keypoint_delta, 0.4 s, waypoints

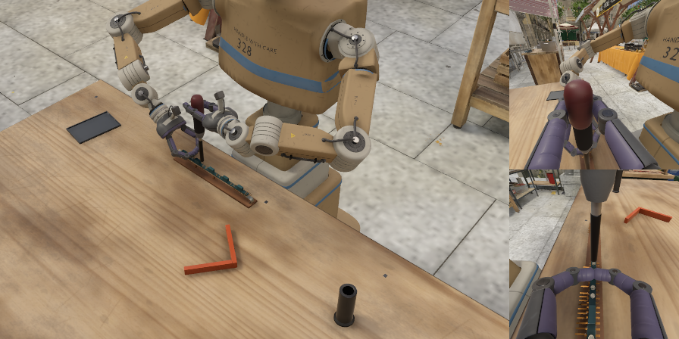R -186 1122 1307, 64 50 -58, -67 0 -74, 0, tips 0 -6 130, 0 5 130. L -157 939 1313, -50 14 85, 86 -1 51, 14, tips 0 -8 150, 0 -38 157. Base. Camera 1178, -1 67 74, 100 1 0

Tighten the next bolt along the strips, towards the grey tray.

R500500500t500502498i500495497 L500511498493502494516501509t508451459i492564483 B500500500
